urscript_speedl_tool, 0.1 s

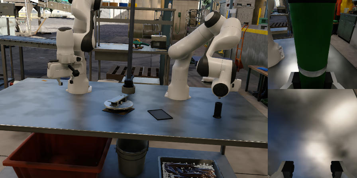R -347 356 1368, 0 100 0, -70 0 -72, 54. L 507 324 1444, 33 3 94, 95 -1 -33, 30. Camera 1309, 1 27 96, 100 -4 0

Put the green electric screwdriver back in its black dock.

speedl(in_tool([-0.005, -0.001, 0.004, 0.00, 0.00, 0.00]), a=5) # right
rq_move(84) # right
speedl(in_tool([-0.082, -0.001, 0.004, 0.00, 0.00, 0.00]), a=5) # left
rq_move(253) # left
